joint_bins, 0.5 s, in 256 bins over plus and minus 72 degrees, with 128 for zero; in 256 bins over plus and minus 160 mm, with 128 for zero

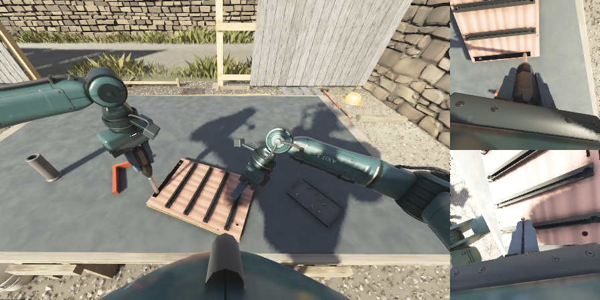R joints 61 35 -73 101 -86 74 -6, 396 -32 63, -23 51 -83, 85 -32 -42, 2. L joints 99 54 -96 110 96 -89 -72, 427 225 167, -1 -1 -100, -78 63 0, 30. Torso joints 333. Base. Head 0 43. Camera 112 0 507, 73 0 -68, 0 -100 0

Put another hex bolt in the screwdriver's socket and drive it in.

124 112 132 114 132 124 66 1 128 128 128 128 128 128 128 0 128 128 128 128 128 128
